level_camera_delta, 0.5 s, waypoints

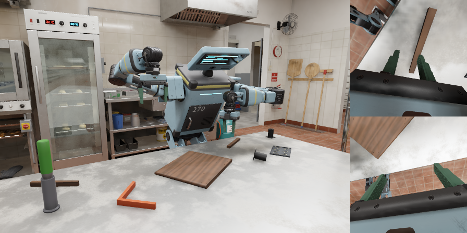R -102 117 1030, 0 100 0, -88 0 -47, 110. L 326 342 1309, 0 100 1, 83 0 -55, 42. Base. Camera 421, 0 19 98, 100 1 0

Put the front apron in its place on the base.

R500500500 L504536449500500500500
